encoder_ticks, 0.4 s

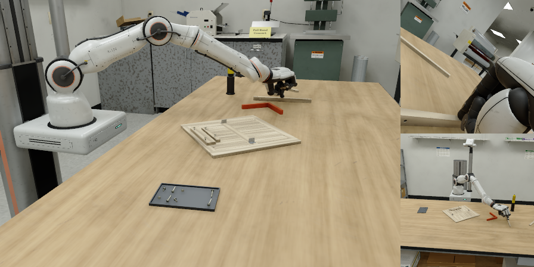R joints -31 61 57 92 31 -120, 774 594 793, 27 45 -85, 43 73 53, 0, tips 30 62 114, 25 67 177, 9 61 105, -14 57 94, -31 55 84. Torso joints 380. Base. Camera 857 -989 1167, -28 90 -34, 96 29 -1
1692,2743,2701,3091,2400,687,0,30,62,114,25,67,177,9,61,105,-14,57,94,-31,55,84,380,0,0,2048

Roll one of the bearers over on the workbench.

1685,2754,2681,3079,2390,709,0,30,63,114,24,70,178,9,62,104,-14,57,93,-31,55,84,380,0,0,2048
